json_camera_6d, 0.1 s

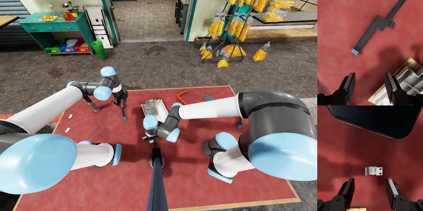R -45 244 779, 0 57 82, -93 30 -21, 50. L -277 -22 824, 4 61 79, 53 -68 50, 48. Camera 852, 0 -56 -83
{"right": {"position": [-0.045, 0.244, 0.779], "rotation": [0.363, 0.767, -0.528, -0.932, 0.296, -0.210], "gripper": 0.050}, "left": {"position": [-0.277, -0.022, 0.824], "rotation": [-0.844, -0.405, 0.351, 0.535, -0.684, 0.496], "gripper": 0.048}}

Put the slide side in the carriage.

{"right": {"position": [-0.045, 0.243, 0.779], "rotation": [0.363, 0.768, -0.528, -0.932, 0.296, -0.211], "gripper": 0.050}, "left": {"position": [-0.281, -0.006, 0.830], "rotation": [-0.749, -0.501, 0.433, 0.661, -0.612, 0.435], "gripper": 0.044}}
